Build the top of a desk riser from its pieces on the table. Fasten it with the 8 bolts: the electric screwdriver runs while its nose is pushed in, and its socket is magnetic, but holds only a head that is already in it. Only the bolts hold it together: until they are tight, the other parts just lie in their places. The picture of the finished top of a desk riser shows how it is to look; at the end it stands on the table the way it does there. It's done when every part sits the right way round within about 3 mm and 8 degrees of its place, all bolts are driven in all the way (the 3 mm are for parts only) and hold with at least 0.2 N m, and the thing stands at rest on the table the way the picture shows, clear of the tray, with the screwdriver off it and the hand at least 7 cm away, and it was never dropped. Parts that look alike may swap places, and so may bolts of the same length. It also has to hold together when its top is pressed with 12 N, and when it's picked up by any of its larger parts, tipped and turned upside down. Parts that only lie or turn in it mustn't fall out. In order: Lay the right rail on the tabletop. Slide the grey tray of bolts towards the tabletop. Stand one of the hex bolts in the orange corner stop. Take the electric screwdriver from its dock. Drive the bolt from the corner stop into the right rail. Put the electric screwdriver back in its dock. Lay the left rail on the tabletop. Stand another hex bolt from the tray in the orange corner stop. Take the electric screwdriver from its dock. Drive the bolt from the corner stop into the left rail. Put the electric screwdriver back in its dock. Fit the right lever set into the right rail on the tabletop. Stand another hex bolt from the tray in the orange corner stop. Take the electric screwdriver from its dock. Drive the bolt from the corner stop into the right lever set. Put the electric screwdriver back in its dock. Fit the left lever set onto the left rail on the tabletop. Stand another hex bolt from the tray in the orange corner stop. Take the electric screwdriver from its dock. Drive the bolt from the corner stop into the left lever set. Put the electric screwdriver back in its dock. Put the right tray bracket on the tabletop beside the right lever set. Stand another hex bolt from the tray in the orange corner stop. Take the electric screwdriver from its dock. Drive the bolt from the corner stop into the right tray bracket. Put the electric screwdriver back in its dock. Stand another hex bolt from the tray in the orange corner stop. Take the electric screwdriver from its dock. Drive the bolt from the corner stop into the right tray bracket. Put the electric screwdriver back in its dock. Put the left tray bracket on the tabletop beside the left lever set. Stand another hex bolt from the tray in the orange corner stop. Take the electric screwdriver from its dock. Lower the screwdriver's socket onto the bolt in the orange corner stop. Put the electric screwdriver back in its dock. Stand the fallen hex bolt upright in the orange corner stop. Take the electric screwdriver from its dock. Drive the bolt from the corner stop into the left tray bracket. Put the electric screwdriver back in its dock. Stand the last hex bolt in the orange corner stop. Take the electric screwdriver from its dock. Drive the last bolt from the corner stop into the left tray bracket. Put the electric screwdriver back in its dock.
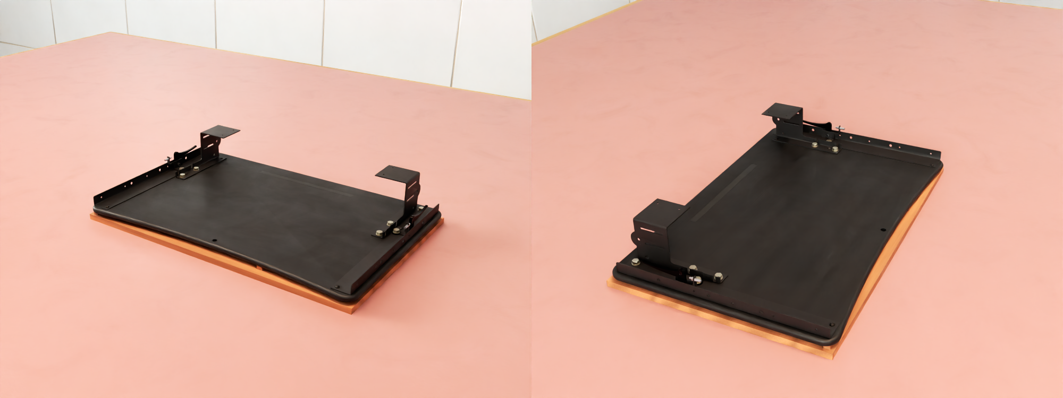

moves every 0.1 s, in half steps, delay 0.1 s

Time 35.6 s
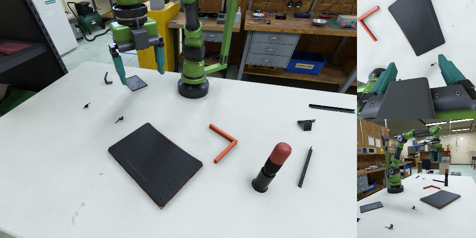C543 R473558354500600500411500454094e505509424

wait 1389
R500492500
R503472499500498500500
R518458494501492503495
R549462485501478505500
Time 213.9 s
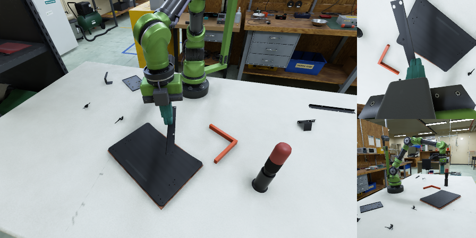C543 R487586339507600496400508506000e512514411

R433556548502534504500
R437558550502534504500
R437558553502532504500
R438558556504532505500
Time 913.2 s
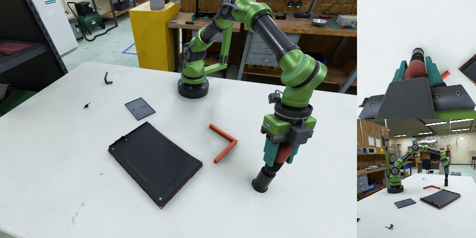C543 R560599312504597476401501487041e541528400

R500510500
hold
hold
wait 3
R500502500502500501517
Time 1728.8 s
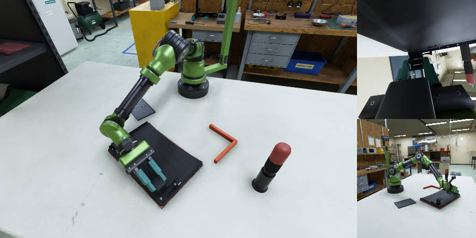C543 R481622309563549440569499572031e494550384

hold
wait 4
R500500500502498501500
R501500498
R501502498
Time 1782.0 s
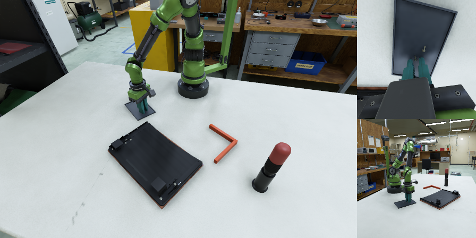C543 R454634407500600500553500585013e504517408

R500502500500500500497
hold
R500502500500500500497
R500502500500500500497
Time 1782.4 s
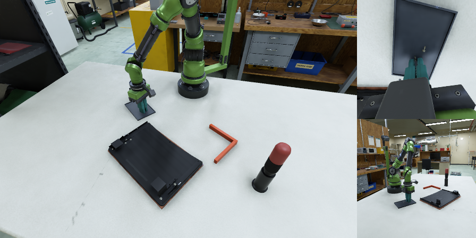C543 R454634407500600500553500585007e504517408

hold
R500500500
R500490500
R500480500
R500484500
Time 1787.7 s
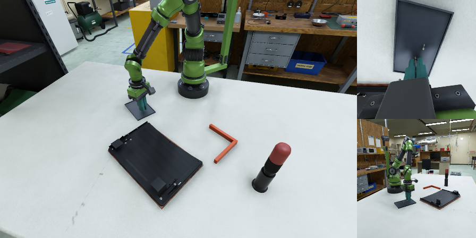C543 R454631407500600500553500585006e505515411

R545466464486486484500
R568470446480480476500
R580472438475478471500
R584474439475478468500
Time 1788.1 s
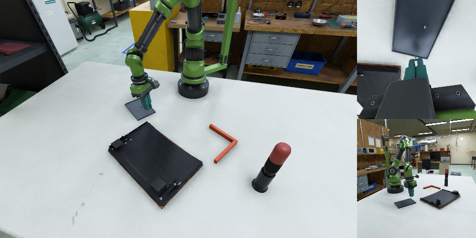C543 R463624400512599490545503589006e507511419

R587478438478478468500
R587482438481476465500
R587484441485476463500
R587488441488476462500
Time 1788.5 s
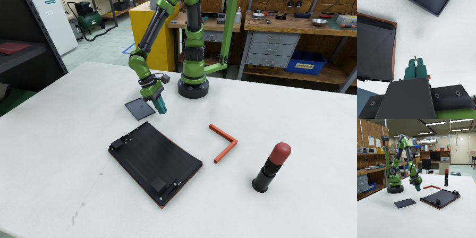C543 R482619386538590479530509595006e507510421

R588492444491476462500
R589494446493476461500
R588494448497476463500
R587496450500476462500
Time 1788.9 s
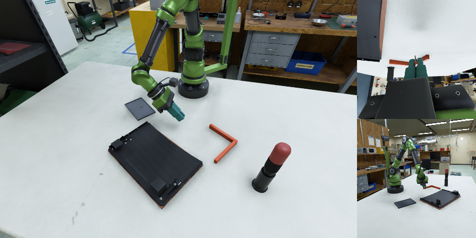C543 R502617374566574483515509598006e505515412

R587498452504474463500
R586502454506474464500
R585508456507474465500
R583512459509476466500
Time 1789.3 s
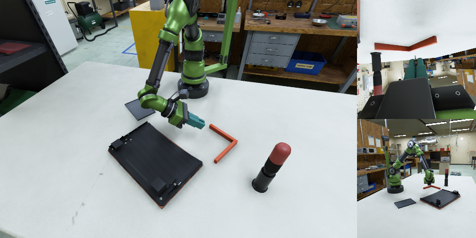C543 R521617363585552500497505600006e503525399

R573510465510480471500
R559508468510482476500
R540514477506488483500
R521518489502494492500
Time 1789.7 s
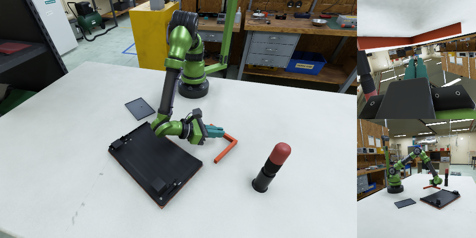C543 R537618355593531519480500598006e502538388

R509510496500498496500
R503504499
hold
hold
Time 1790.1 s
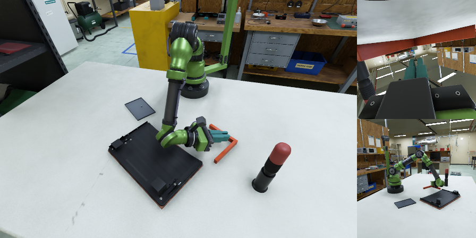C543 R540621354594526522477500597006e502543385

hold
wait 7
R514504504499500502500
R533510508
R539512509
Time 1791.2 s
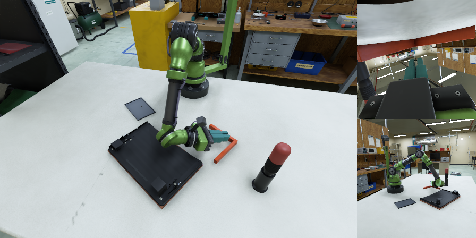C543 R541621354594527521478500597006e503543385

R536512510
R524516507502502501500
R510520503
R502516501
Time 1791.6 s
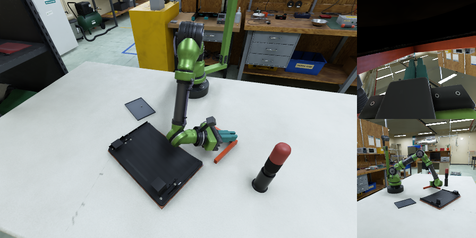C543 R549624356594527521478500598006e507543384

R500510500
hold
hold
hold
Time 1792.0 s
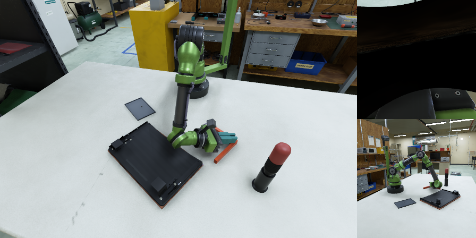C543 R549626356594527521479500598006e507544383

hold
Re493500500
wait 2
R500500500
hold
R503498499
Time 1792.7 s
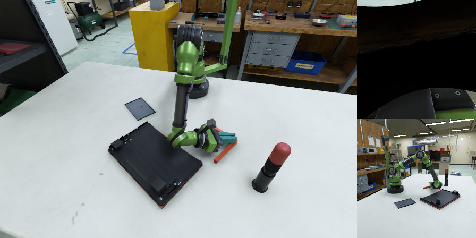C543 R549626356594527521479500598006e506544383

R504498500
R505500499
hold
R503500499
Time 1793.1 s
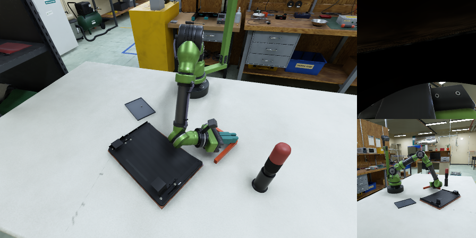C543 R550626356594528521478499598006e506544384

R503502499
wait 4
Re490500501
R503500499498500499508
hold
R503500499500500500500
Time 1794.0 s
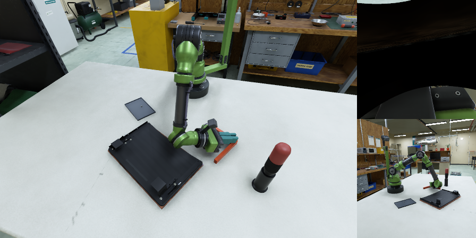C543 R550626356594528521478500598006e505544384

hold
hold
R498494499
R497486498500500500504
R483482497
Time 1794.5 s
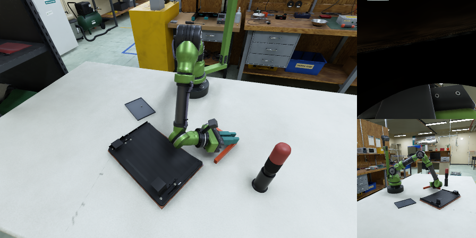C543 R550626356594528521478500598014e505544384

R469482493500500500503
R463484492
R465486493
R471488494
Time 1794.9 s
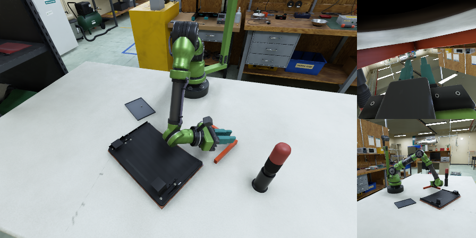C543 R544622355594528521478500598021e502542385

R480490495
R488496497
R496500500500500500505
hold
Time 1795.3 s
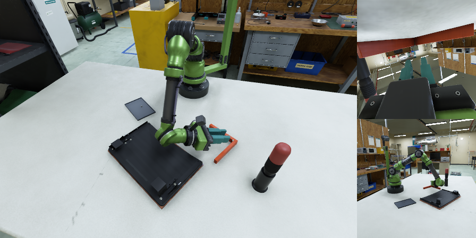C543 R539620354594528521478500598021e500542386

hold
R502500501500500500497
hold
hold
hold
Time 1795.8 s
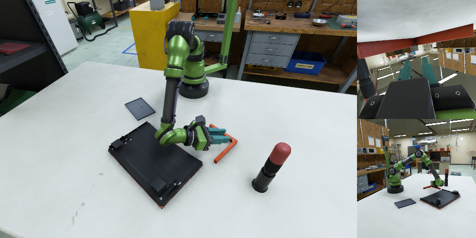C543 R539620354594528521478500598026e500542386

hold
Re489500503
hold
hold
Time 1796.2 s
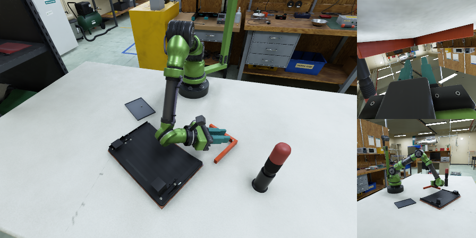C543 R540620354594528521478500598023e499542386

hold
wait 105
R502490497497500501505
R504470493492498505500
R508448484484494514506
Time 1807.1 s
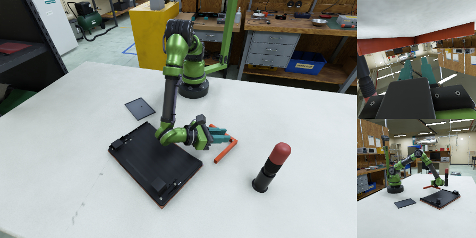C543 R540619353594529521478501598023e499541387

R511432474475492522500
R518422466468490525509
R520414463465488528500
R519414460462486531508
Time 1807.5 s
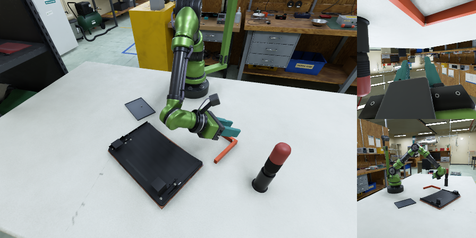C543 R543603347586548519470516594036e506529395

R522418457460484534500
R523424455459480536509
R524434453460478539500
R525444452462476540508
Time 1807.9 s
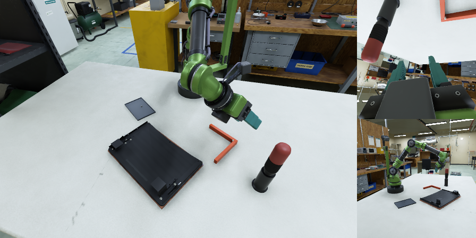C543 R547585338567573511451533581053e514519404

R523450451461472542500
R523458451462470543509
R523470451467470543500
R522486452470470545500
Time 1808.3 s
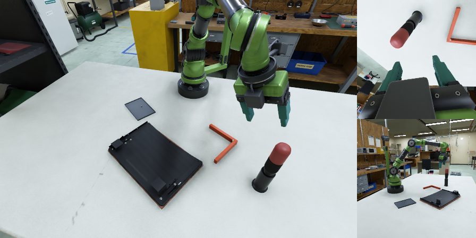C543 R553575327539592498425533557070e523518406

R520500451472468546500
R522510452475468545500
R521516454476470544500
R517520461481476535500
